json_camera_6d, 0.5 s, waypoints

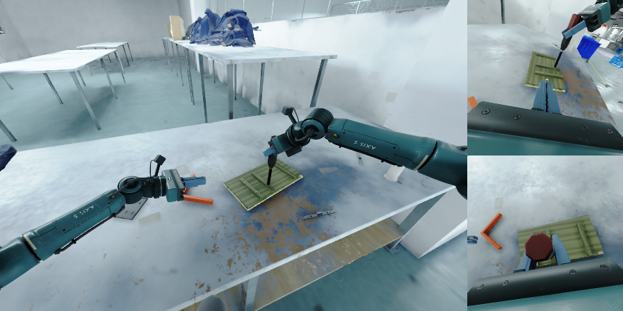R 131 -15 622, -36 31 88, 83 -33 46, 30. L -109 86 601, 86 -5 51, 48 46 -75, 2. Base. Camera 1288, 0 -82 -57
{"right": {"position": [0.131, -0.015, 0.622], "rotation": [-0.430, -0.893, 0.133, 0.826, -0.330, 0.458], "gripper": 0.030}, "left": {"position": [-0.109, 0.086, 0.601], "rotation": [0.196, -0.889, -0.414, 0.478, 0.455, -0.751], "gripper": 0.002}, "base": [0.000, 0.000, 0.000]}

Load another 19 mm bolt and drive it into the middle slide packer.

{"right": {"position": [0.132, -0.010, 0.625], "rotation": [-0.429, -0.892, 0.140, 0.826, -0.325, 0.460], "gripper": 0.000}, "left": {"position": [-0.065, 0.066, 0.601], "rotation": [0.091, -0.848, -0.521, 0.508, 0.490, -0.708], "gripper": 0.000}, "base": [0.000, 0.000, 0.000]}
